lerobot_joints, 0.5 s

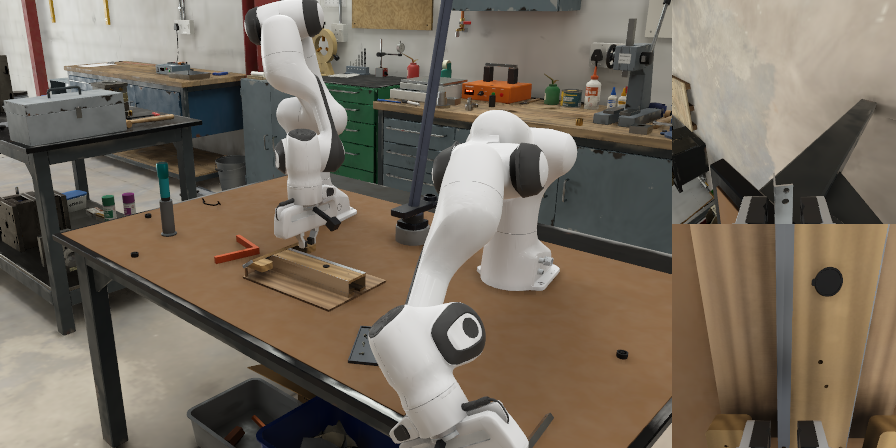R joints 2 15 38 147 -23 22 -33, 376 -49 88, -1 2 -100, 100 6 -1, 17. L joints -17 71 -9 58 -39 50 -167, 759 735 10, -8 61 -79, 10 -78 -62, 21. Camera 1456 1134 686, -67 -67 -33, -70 71 -1
{"right_j1.pos": 2.4, "right_j2.pos": 15.4, "right_j3.pos": 37.6, "right_j4.pos": 147.5, "right_j5.pos": -23.3, "right_j6.pos": 21.5, "right_j7.pos": -32.6, "right_grip.pos": 21, "left_j1.pos": -17.1, "left_j2.pos": 71.1, "left_j3.pos": -9.2, "left_j4.pos": 57.8, "left_j5.pos": -38.8, "left_j6.pos": 49.5, "left_j7.pos": -166.7, "left_grip.pos": 26}

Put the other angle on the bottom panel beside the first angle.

{"right_j1.pos": 2.4, "right_j2.pos": 15.4, "right_j3.pos": 37.6, "right_j4.pos": 147.5, "right_j5.pos": -23.3, "right_j6.pos": 21.5, "right_j7.pos": -32.6, "right_grip.pos": 21, "left_j1.pos": -17.3, "left_j2.pos": 71.1, "left_j3.pos": -8.9, "left_j4.pos": 57.6, "left_j5.pos": -38.5, "left_j6.pos": 49.6, "left_j7.pos": -167.2, "left_grip.pos": 10}
